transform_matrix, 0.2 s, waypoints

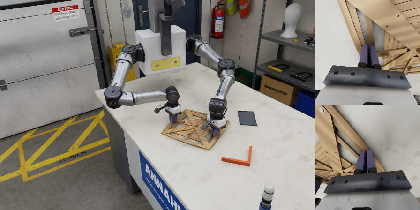R 441 -100 26, 0 1 -100, -97 -25 0, 5. L 656 60 26, 0 0 -100, -97 -25 0, 5. Base. Camera 1651 -568 896, -82 26 -51, 33 94 -6
right matrix: 0.246 -0.969 -0.001 0.441 -0.969 -0.246 0.005 -0.100 -0.006 0.000 -1.000 0.026; gripper: 0.005
left matrix: 0.246 -0.969 -0.002 0.656 -0.969 -0.246 0.002 0.060 -0.003 0.001 -1.000 0.026; gripper: 0.005
base: 0.000 0.000 0.000

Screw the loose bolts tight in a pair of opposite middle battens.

right matrix: -0.160 -0.987 -0.001 0.434 -0.987 0.160 0.002 -0.101 -0.001 0.001 -1.000 0.026; gripper: 0.006
left matrix: -0.162 -0.987 -0.001 0.650 -0.987 0.162 0.003 0.060 -0.003 0.001 -1.000 0.026; gripper: 0.006
